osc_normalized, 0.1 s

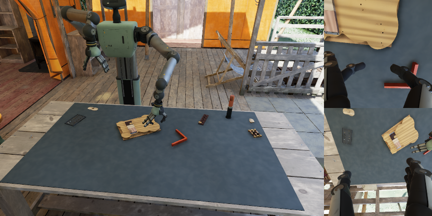R 574 -15 513, 0 0 -100, 0 100 0, 126, tips 0 -75 145, 23 74 147, 0 74 147, -23 74 147. L 563 380 102, 3 -7 -100, -50 87 -7, 55, tips 0 37 133, 23 -100 132, 0 -35 136, -23 -103 129. Base. Camera 1809 545 987, -85 -9 -52, -10 99 0

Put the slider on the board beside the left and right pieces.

[0.000, 0.000, 0.000, 0.000, 0.000, 0.000, -1.00, 0.000, 0.000, 0.000, 0.000, 0.000, 0.000, 0.000, 0.000, 0.000, 0.000, 0.000, 0.000, 0.000, 0.000, 0.000, 0.000, 0.000, 0.000, 0.13, 0.000, 0.000, 0.000, 0.000, 0.000, 0.000, 0.000, 0.000, 0.000, 0.000, 0.000, 0.000, -0.001, 0.177, 0.000]
